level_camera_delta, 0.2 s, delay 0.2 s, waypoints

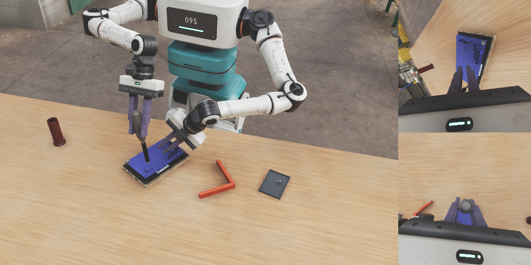R -182 665 808, -11 91 -41, -92 6 39, 30. L -116 800 885, -58 78 24, 69 62 -36, 14. Base. Camera 893, 1 64 77, 100 -1 0

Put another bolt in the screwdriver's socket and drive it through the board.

R504524482497482508470 L492500490552437483500 B500500500
